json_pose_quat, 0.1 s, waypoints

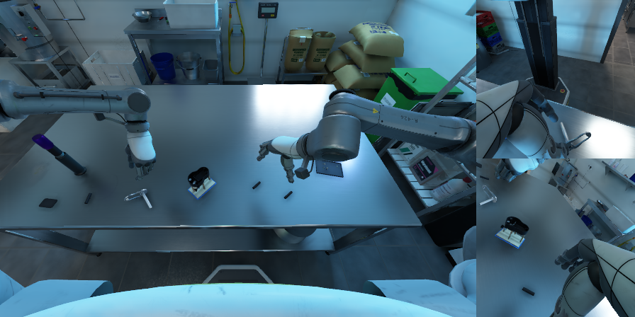R 450 -117 203, 0 0 -100, 77 64 0, 104, tips 9 -10 133, 25 112 135, 7 113 135, -11 113 131. L 463 352 164, -11 49 -86, 76 60 24, 23, tips 14 -24 134, 16 -78 135, 7 -47 80, -11 -44 71. Base. Head 0 52. Camera 130 0 665, 61 0 -79, 0 -100 0
{"right": {"position": [0.450, -0.117, 0.203], "rotation": [0.003, 0.422, 0.907, -0.001], "gripper": 0.104, "thumb": [0.009, -0.010, 0.133], "index": [0.025, 0.112, 0.135], "middle": [0.007, 0.113, 0.135], "ring": [-0.011, 0.113, 0.131]}, "left": {"position": [0.463, 0.352, 0.164], "rotation": [0.158, -0.394, -0.881, -0.210], "gripper": 0.023, "thumb": [0.014, -0.024, 0.134], "index": [0.016, -0.078, 0.135], "middle": [0.007, -0.047, 0.080], "ring": [-0.011, -0.044, 0.071]}, "base": [0.000, 0.000, 0.000], "head": [0.000, 0.908]}

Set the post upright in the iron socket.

{"right": {"position": [0.450, -0.116, 0.203], "rotation": [0.003, 0.424, 0.906, -0.001]}, "left": {"position": [0.463, 0.351, 0.106], "rotation": [0.159, -0.392, -0.881, -0.212], "gripper": 0.000, "thumb": [0.017, -0.049, 0.128], "index": [0.019, -0.055, 0.130], "middle": [0.007, -0.047, 0.077], "ring": [-0.011, -0.044, 0.068]}, "base": [0.000, 0.000, -0.001], "head": [-0.003, 0.907]}
